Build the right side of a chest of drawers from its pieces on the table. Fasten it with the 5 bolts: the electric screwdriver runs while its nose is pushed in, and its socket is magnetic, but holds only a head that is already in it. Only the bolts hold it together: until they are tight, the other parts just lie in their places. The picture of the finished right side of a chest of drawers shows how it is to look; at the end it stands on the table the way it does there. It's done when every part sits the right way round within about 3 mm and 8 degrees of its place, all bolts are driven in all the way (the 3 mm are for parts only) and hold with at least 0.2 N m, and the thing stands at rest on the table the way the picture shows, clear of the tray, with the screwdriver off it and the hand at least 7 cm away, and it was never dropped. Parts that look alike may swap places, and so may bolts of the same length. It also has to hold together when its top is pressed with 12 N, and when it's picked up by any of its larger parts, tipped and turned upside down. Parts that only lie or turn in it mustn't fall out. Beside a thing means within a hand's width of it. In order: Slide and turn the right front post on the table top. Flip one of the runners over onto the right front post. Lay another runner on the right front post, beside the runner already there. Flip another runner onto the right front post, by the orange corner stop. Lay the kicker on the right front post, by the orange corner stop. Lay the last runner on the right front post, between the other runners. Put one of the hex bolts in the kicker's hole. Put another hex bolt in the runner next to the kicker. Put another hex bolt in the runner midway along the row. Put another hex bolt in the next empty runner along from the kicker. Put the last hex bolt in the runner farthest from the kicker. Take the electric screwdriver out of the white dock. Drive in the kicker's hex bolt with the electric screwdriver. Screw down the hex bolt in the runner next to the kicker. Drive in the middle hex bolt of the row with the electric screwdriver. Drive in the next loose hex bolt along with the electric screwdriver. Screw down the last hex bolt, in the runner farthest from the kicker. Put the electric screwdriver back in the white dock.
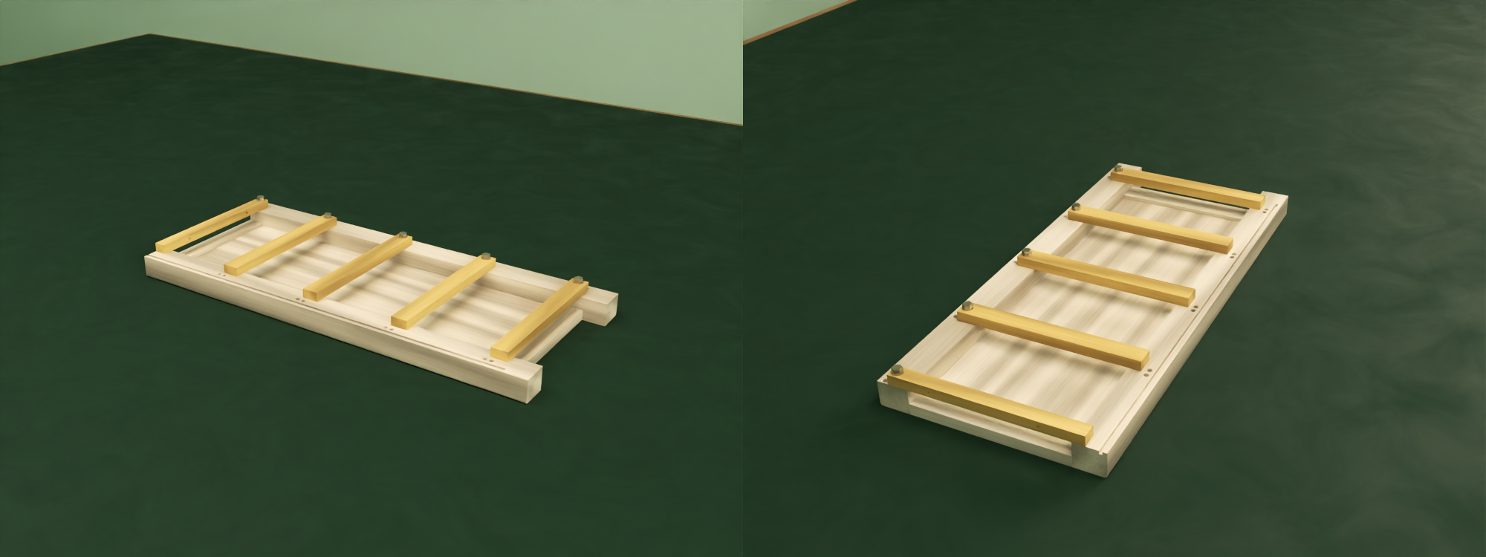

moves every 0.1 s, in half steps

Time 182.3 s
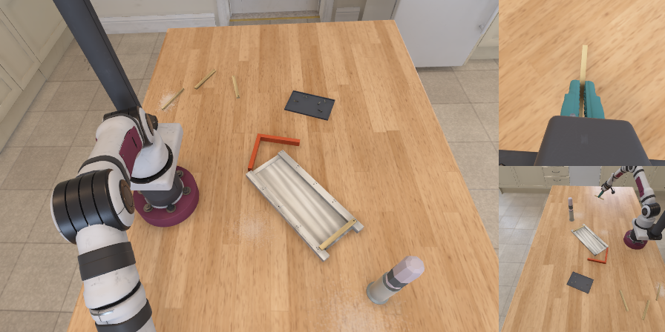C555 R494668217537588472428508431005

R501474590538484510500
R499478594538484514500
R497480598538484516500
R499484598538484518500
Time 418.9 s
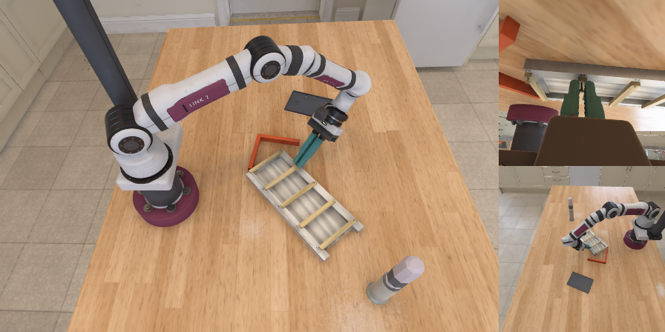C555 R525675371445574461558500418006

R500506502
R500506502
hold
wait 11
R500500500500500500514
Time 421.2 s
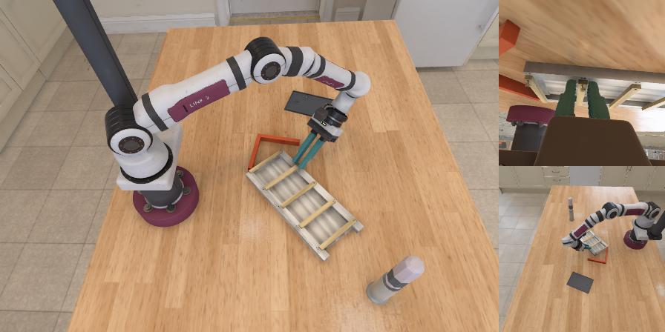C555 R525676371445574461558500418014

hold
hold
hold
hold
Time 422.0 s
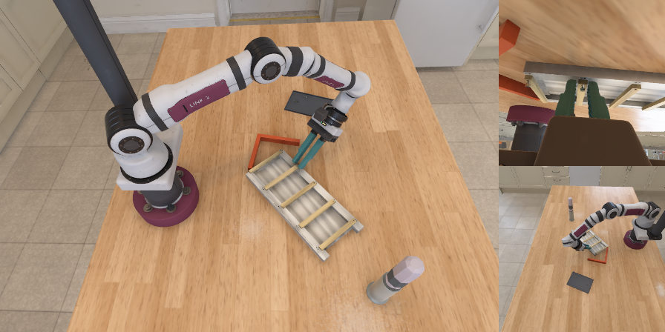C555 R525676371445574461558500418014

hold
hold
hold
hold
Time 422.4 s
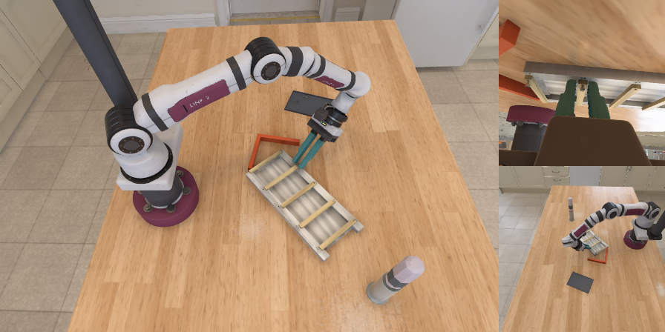C555 R525676371445574461558500418014

hold
hold
hold
hold
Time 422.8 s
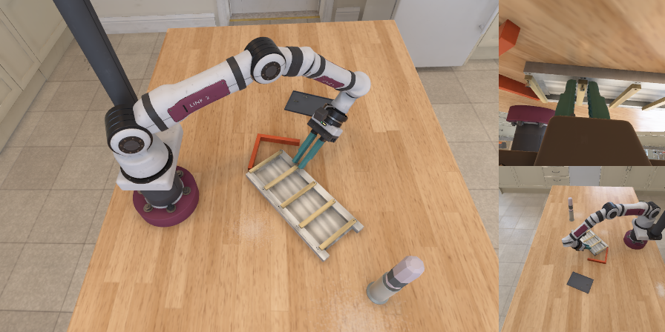C555 R525676371445574461558500418014

hold
hold
hold
hold
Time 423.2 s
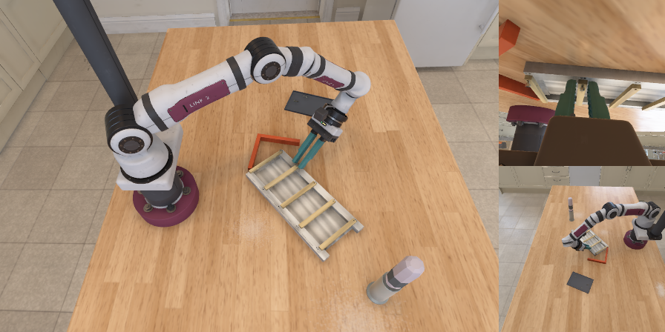C555 R525676371445574461558500418014

hold
hold
hold
hold
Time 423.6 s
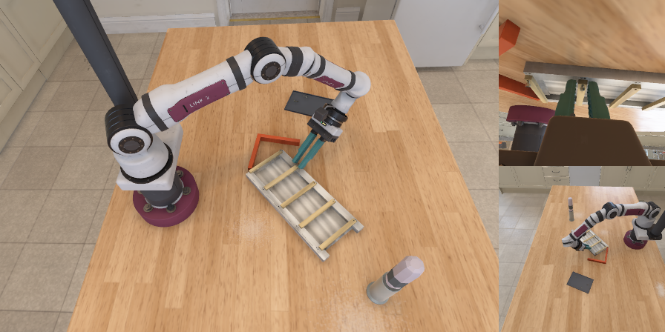C555 R525676371445574461558500418014

hold
hold
hold
hold
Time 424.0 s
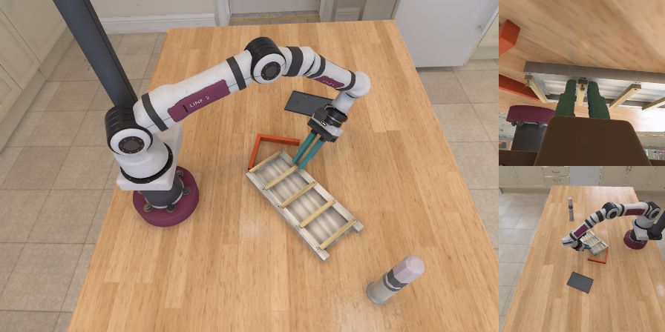C555 R525676371445574461558500418014

hold
hold
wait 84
R500492500
R500474500
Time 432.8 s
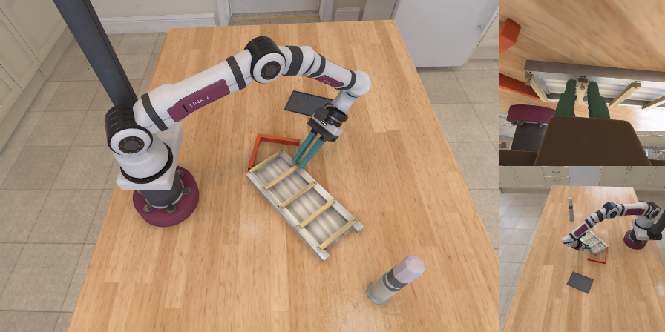C555 R525675371445574461558500418014

R504464510508494500500
R512466524520482502500
R518476538532468504500
R522486548540460502500
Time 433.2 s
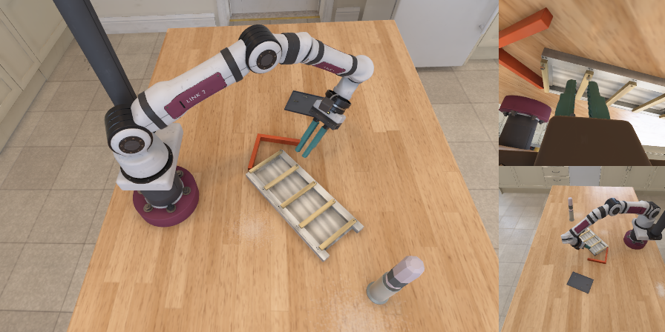C555 R527668377450579465570514430014

R524494556542456500500
R528500560540456498500
R530502562538456496500
R530504564538456496500
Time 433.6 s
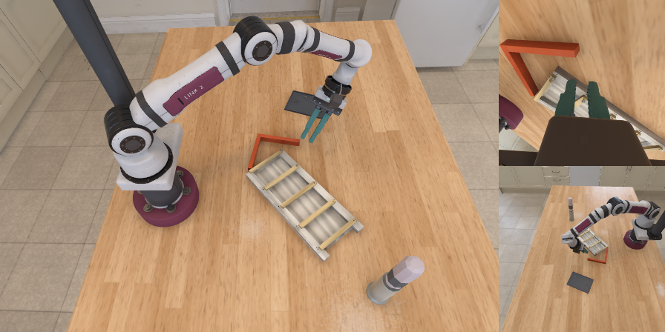C555 R533668389461588475588528462014

R530504566538456494500
R530504568536456492500
R532504568534456490500
R532506566534456490500
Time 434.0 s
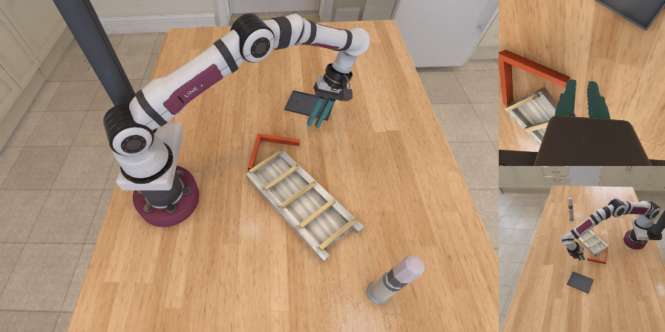C555 R539669402471595487596529499014

R532508566534454488500
R532508566532454488500
R530508566532454486500
R530510564532454484500
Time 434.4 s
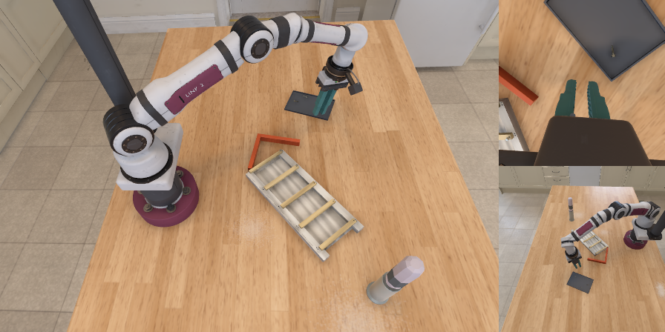C555 R545670416482598501592517536014

R526510556528458486500
R522512546524462486500
R516514534518472490500
R510516524512484494500
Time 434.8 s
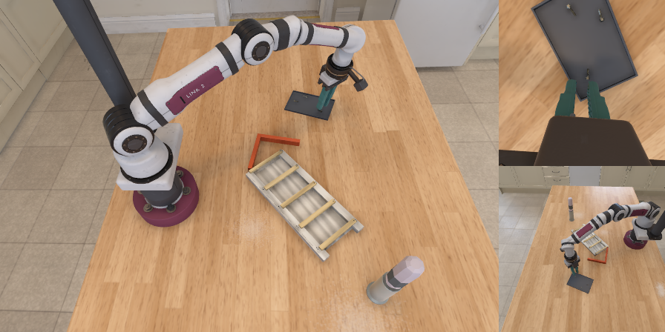C555 R549673424488599512581503559014

R506512514506492496500
hold
R502502500
hold
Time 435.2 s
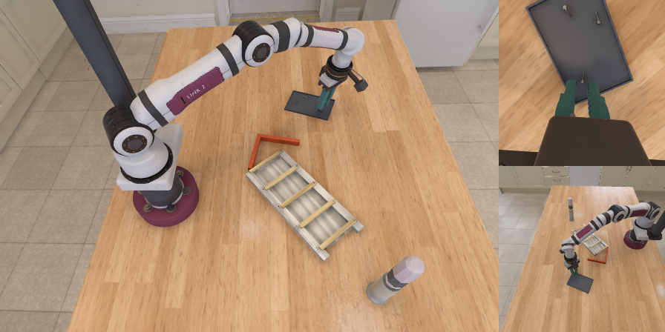C555 R550674425489598513580501561014

hold
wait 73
R500504502
R500514502
R500522502
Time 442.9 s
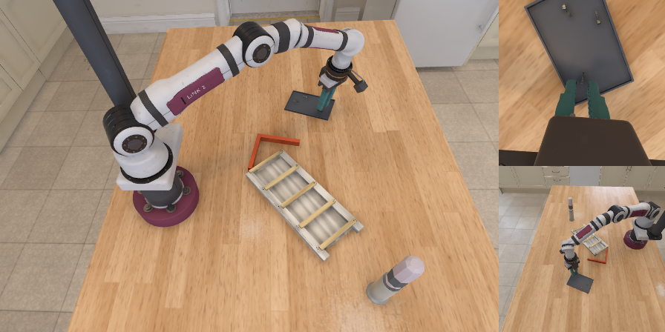C555 R550676425489598513580501560014

R500526502500502500500
R500524502
R502520500500500500500
R502514500
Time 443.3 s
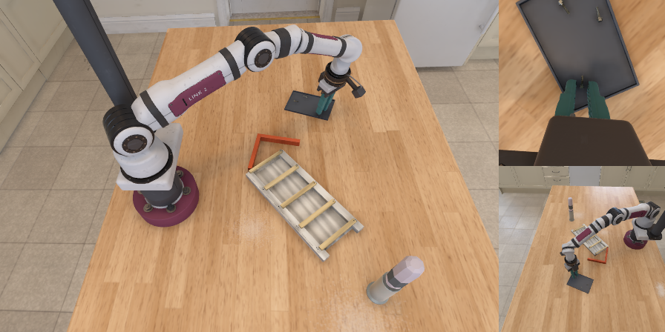C555 R550680426489598513580501560014

hold
R500502500
R500502500500500500486
hold
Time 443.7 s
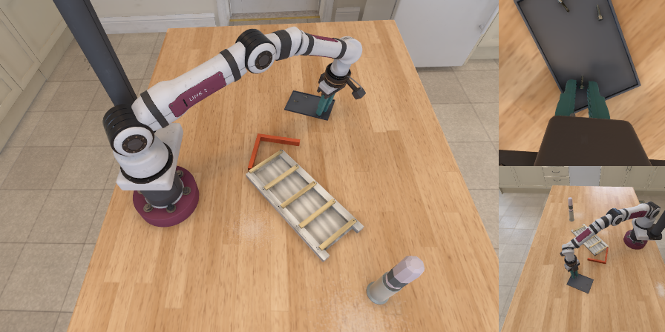C555 R550681425489598513580501560014

hold
hold
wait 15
R498498500
R498482498
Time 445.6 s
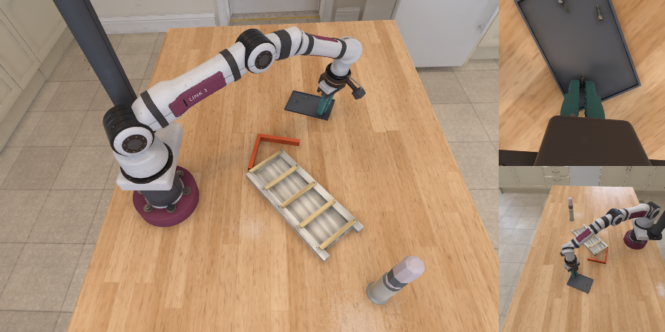C555 R550681425489598513580501560006

R498464494498502500500
R494456470484506500500
R490456446470512500500
R486466428460518502500
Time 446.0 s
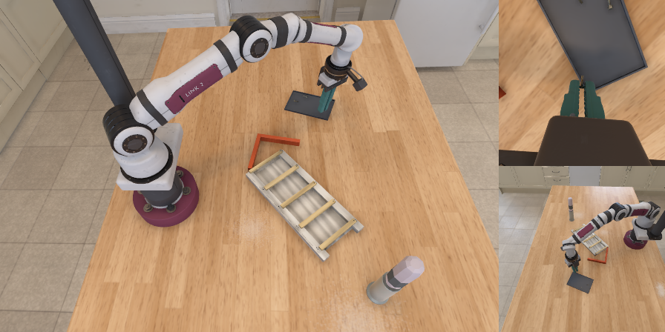C555 R548672418490599501584508554006

R483476418454522502500
R481482414452522500500
R483484412450522498500
R481488412452524498500
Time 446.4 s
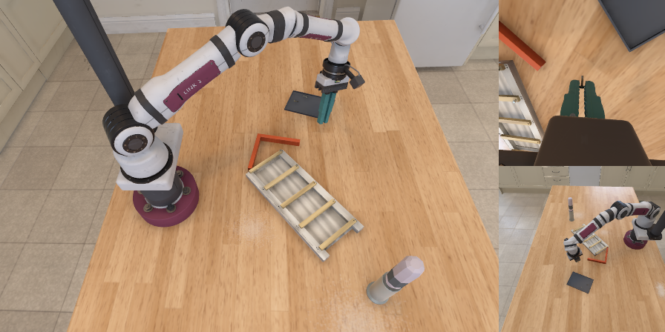C555 R545668401488595471591522535006

R479490414452524498500
R479490414452522494500
R479492414452522492500
R481494416450522492500
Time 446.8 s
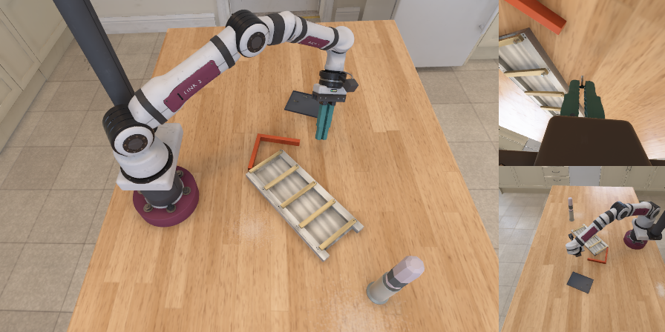C555 R541666384485582445596526512006

R481496416450520490500
R479496418448518488500
R480498420448518486500
R482502428446516484500
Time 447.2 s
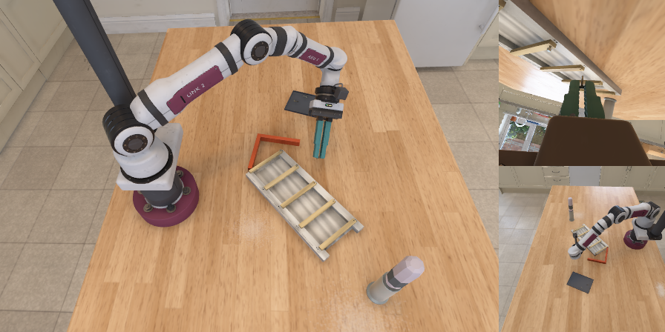C555 R537666368482559422598517490006

R482506434446512480500
R484510448452506480500
R488514460460502484500
R492520474476500490500
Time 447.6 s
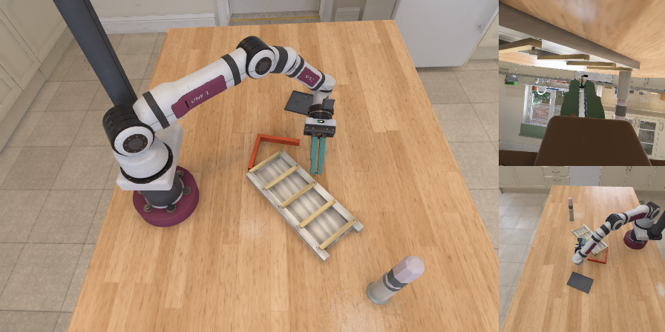C555 R534669358484534407599501483006

R496524486
R498516494
R500506498500500500500
hold
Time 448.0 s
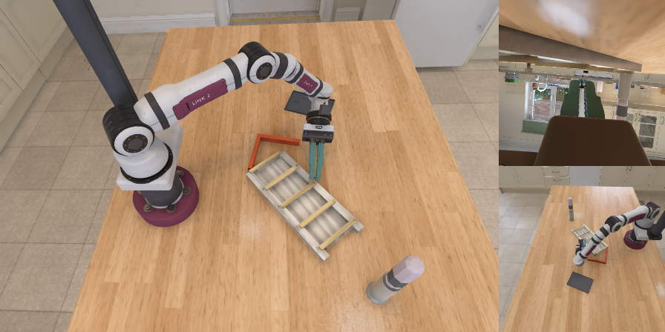C555 R534671357485533407599499484006

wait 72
R500502500
R500506498
R500508498
R500508498
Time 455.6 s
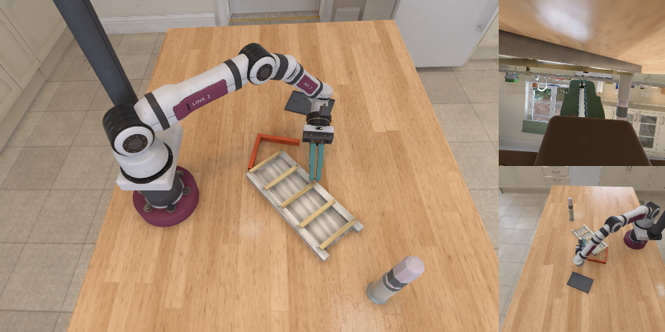C555 R534672356485533407599499483006

hold
hold
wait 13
R502500500
hold
